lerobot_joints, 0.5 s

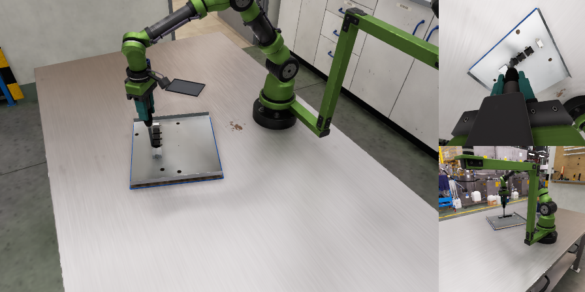R joints 1 31 -3 83 -21 79 18, 477 -24 154, 0 0 -100, -71 -71 0, 30. Camera 634 802 752, -33 -66 -67, -90 44 0
{"j1.pos": 1.1, "j2.pos": 30.6, "j3.pos": -2.8, "j4.pos": 82.6, "j5.pos": -20.7, "j6.pos": 79.2, "j7.pos": 18.4, "grip.pos": 31}

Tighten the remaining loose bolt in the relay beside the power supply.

{"j1.pos": 1.1, "j2.pos": 30.8, "j3.pos": -2.8, "j4.pos": 82.9, "j5.pos": -20.4, "j6.pos": 78.6, "j7.pos": 18.8, "grip.pos": 0}
